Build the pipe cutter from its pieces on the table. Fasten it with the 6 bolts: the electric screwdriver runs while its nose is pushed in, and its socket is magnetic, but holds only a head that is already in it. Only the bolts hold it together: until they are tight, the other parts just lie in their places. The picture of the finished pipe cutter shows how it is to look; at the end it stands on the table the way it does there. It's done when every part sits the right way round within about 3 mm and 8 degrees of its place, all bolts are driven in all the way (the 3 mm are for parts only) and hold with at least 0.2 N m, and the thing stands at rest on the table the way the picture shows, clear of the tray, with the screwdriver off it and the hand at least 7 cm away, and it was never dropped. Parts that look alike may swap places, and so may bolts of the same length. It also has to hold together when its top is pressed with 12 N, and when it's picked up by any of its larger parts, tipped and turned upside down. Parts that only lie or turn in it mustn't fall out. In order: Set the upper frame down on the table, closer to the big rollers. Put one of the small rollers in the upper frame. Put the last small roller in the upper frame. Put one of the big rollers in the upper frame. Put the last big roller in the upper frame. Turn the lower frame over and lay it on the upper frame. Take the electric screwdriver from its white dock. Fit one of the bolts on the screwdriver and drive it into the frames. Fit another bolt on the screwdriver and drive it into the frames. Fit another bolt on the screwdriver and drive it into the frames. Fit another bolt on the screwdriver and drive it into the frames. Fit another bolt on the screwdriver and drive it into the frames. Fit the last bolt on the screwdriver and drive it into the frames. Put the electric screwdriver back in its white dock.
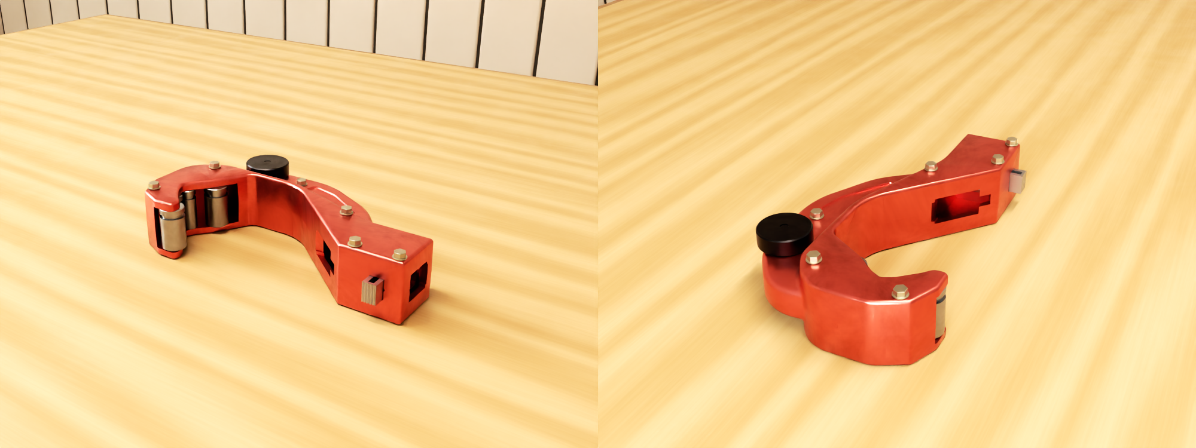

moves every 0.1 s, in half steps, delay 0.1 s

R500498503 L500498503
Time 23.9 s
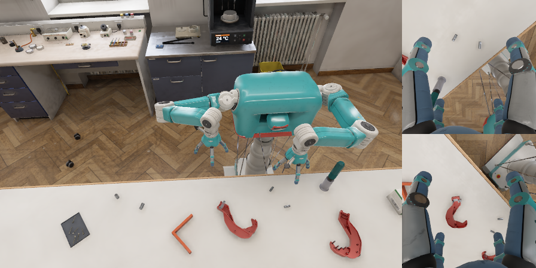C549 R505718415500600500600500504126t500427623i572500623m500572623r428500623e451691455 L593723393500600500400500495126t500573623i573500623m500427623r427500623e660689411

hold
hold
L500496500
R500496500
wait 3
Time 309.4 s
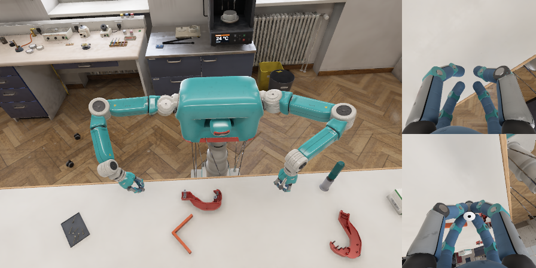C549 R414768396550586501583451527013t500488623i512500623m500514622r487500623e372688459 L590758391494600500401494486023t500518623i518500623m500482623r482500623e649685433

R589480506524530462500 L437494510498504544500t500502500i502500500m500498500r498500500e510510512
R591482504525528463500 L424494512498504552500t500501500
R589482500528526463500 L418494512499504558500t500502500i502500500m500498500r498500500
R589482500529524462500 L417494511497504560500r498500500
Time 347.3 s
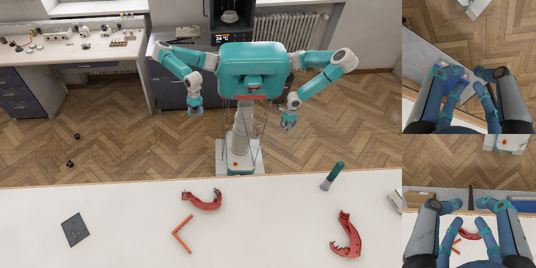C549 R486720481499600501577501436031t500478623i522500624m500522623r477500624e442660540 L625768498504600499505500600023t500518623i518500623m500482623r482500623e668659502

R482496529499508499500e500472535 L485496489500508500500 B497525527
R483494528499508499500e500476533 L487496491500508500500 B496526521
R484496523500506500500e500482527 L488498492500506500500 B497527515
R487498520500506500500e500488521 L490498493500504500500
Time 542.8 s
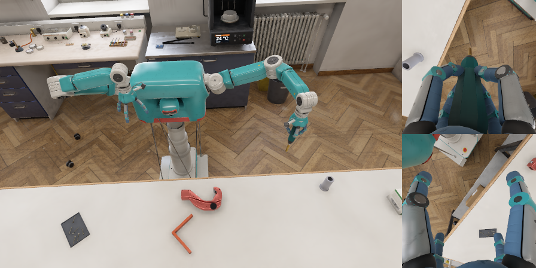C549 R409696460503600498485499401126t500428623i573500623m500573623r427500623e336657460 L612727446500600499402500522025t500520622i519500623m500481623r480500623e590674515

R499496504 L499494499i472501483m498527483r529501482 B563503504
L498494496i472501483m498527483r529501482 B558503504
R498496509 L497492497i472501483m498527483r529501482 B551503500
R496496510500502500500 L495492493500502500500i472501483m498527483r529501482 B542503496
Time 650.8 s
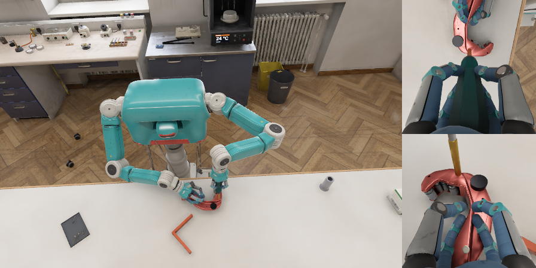C549 R491782387580557479443558441016t500485623i514500623m500515623r484500623e380759421 L513745387498600498429500570025t500520622i519500623m500481622r480500622e575704424

Li472496483m503527483r526496484
Li472496483m503527483r526496484
Li472496483m503527483r526496484
Li472496483m503527483r526496484
Rm500494497 Li472496483m503527483r526496485
Rr502500499 Li472496483m503527483r526496485
Li472496483m503527483r526496485
Rr503500499 Li472496483m503527483r526496485
Li472496483m503527483r526496485
Li472496483m503527483r526496485
Li472496483m503527483r526496485
Li472496483m503527483r526496485
Li472496483m503527483r526496485
Li472496483m503527483r526496485
Li472496483m503527483r526496485
Li472496483m503527483r526496485
Li472496483m503527483r526496485
Rr503500499 Li472496483m503527483r526496485
Li472496483m503527483r526496485
Li472496483m503527483r526496485
Rm500494496 Li472496483m503527483r526496485
Li472496483m503527483r526496485
Li472496483m503527483r526496485
Rm500494497r503500499 Li472496483m503527483r526496485
Li472496483m503527483r526496485
Li472496483m503527483r526496485
Li472496483m503527483r526496485
Li472496483m503527483r526496485
Li472496483m503527483r526496485
Li472496483m503527483r526496485
Li472496483m503527483r526496485
Rm500494498 Li472496483m503527483r526496485
Rr504500499 Li472496483m503527483r526496485
Li472496483m503527483r526496485
Li472496483m503527483r526496485
Li472496483m503527483r526496485
Li472496483m503527483r526496485
Li472496483m503527483r526496485
Li472496483m503527483r526496485
Li472496483m503527483r526496485
Li472496482m503527483r526496485
Li472496482m503527483r526496485
Li472496482m503527483r526496485
Li472496483m503527483r526496485
Rr503500498 Li472496483m503527483r526496485
Li472496483m503527483r526496485
Li472496483m503527483r526496485
Li472496483m503527483r526496485
Li472496483m503527483r526496485
Li472496483m503527483r526496485
Li472496483m503527483r526496486
Li472496483m503527483r526496486
Li472496483m503527483r526496486
Li472496483m503527483r526496485
Li472496483m503527483r526496485
Li472496483m503527483r526496485
Li472496483m503527483r526496485
Li472496483m503527483r526496485
Li472496483m503527483r526496485
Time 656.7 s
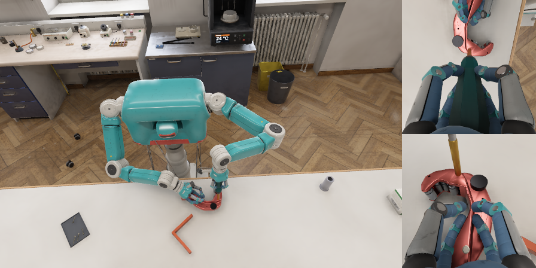C549 R491782387580557479444558441016t500485623i514500623m500515623r485500623e380759422 L513745387498600498429500570025t500520622i519500623m500481622r480500622e575704424

Rr503500499 Li472496483m503527483r526496485
Li472496483m503527483r526496485
Li472496483m503527483r526496485
Li472496483m503527483r526496485
Li472496483m503527483r526496485
Li472496483m503527483r526496485
Li472496483m503527483r526496485
Lt501482490i472496483m503527483r526496485
Lt501482490i472496483m503527483r526496485
Li472496483m503527483r526496485
Li472496483m503527483r526496485
Li472496483m503527483r526496485
Li472496483m503527483r526496485
Li472496483m503527483r526496485
Li472496483m503527483r526496485
Li472496483m503527483r526496485
Li472496483m503527483r526496485
Li472496483m503527483r526496485
L501500501i472496483m503527483r526496485
L500492503i472496483m503527483r526496485
L500484503i472496483m503527483r526496485
L500478500i472496483m503527483r526496485
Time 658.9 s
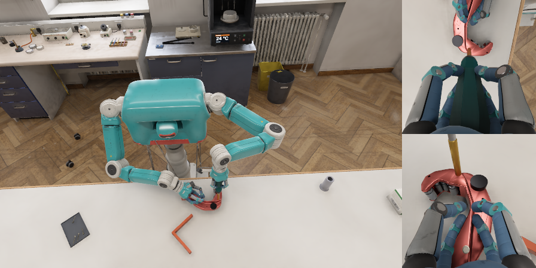C549 R491782387580557479443558441016t500485623i514500623m500515623r485500623e380759422 L513744388498600498429500570025t500520622i519500623m500481622r480500623e575704424

L500468500i472496482m503528482r526496485
Rm500495498 L500458500i472496482m503528482r526496485
R496506502 L500452500i472496483m503528483r526496486e500460500
R496492502e496496496 L500442500i472496483m503528483r526496485
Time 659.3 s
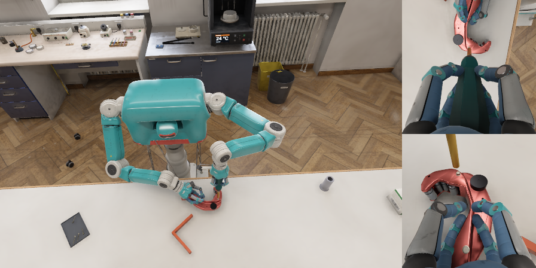C549 R491782387580557479443558441016t500485623i514500623m500515623r485500623e380759422 L513738387498600498429500570025t500520622i519500623m500481623r480500623e575701424

R493474502 L500432503i472496482m503528482r526496485e499450501
R487452499e488492484 L497430506i471496482m503528482r526496485e499440504
R473444494501500501500t500499500i502500500m500497498r501500499 L498426511500494500500i471496482m503529482r526496485
R444468490509504508500m500504501r498500501 L503440527500480500500i472496483m503528482r526496485e502460513
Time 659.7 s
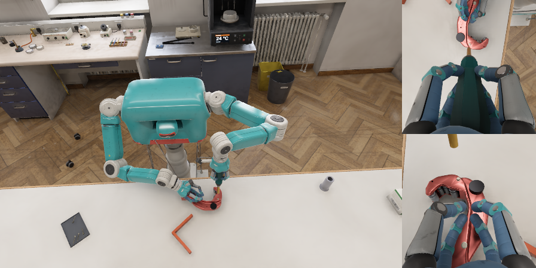C549 R489776387579557480443558441012t500485623i514500623m500511622r488500622e379756420 L513725388498600498428500570025t500520622i519500623m500481623r480500623e574690424

R424476480512506511500t500497500i503500500m500507502r495500501 L507444536500466500500i471496482m503528482r526496485e513454525
R410492480513508515500 L510460552501454501500i471496483m503528482r526496485
R406496479513508515500t500497500i503500500m500505501r495500500 L508470553501452501500i471496483m503529482r526496485
R407500478515508516500r497500500 L509478543501462499500i471496483m503529482r526496485
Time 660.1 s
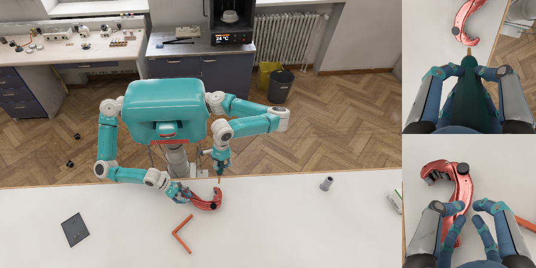C549 R471773383573566481435557450020t500483623i517500623m500516623r484500623e368753417 L515715397498600498412499547025t500520622i519500623m500481623r480500623e577681429

R405500476515510516500t500497500i503500500m500504500r497500500 L506482529501476499500i470496481m503528482r526496485
R406500479513510515500t500498500 L502488515500490500500i470496481m503528482r526496485
R407500480513510515500t500497500i503500500m500503500r497500500 Li471496482m503528482r526496485
R408502479513510515500e449482505 L499494501500500500500i471496482m503529482r526496485
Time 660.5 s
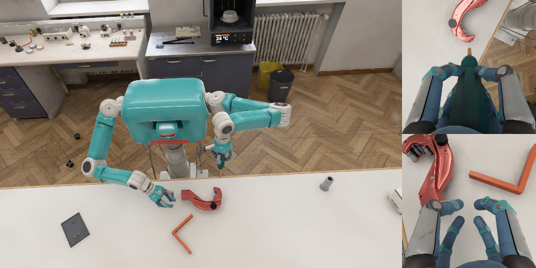C549 R451774378563576484426554461027t500480623i520500623m500520623r481500623e354748417 L516713402499600498406499534025t500520622i519500623m500481623r480500623e579679433

R408502476512510516500t500497500i503500500m500503500r497500500 Li471496482m503529482r526496485
R408500476512512516500 Li471496482m503528482r526496485
R408498476511512515500t500497500i503500500m500503500r497500500 Li471496481m503528482r526496485
R407498478511512515500 Li471496481m503528482r526496485
